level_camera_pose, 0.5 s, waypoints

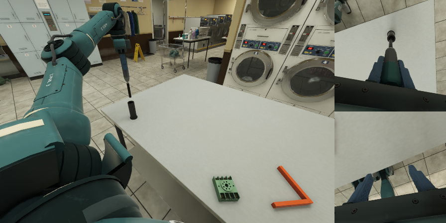R 438 348 -64, 0 100 0, 58 0 -81, 78. L -209 187 637, 3 100 1, -29 0 96, 29. Base. Head 44 36. Camera 511, 0 59 81, 100 0 0
R609587234500600500558500419078 L448547409503600501471500596029 B500500500 E500500

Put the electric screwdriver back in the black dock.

L447552410503600502472499596000
